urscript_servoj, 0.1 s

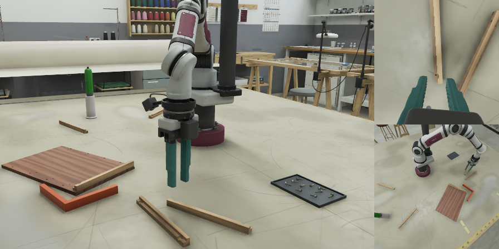R joints -56 52 73 -18 64 -71, 277 416 68, 0 -1 -100, 94 35 0, 28. Camera 574 1058 379, -43 -87 -26, -90 44 0
servoj([-0.9849, 0.9139, 1.2791, -0.3113, 1.1229, -1.2403])
rq_move(165)

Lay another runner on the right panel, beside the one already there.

servoj([-1.0183, 0.9648, 1.2017, -0.3118, 1.1447, -1.3398])
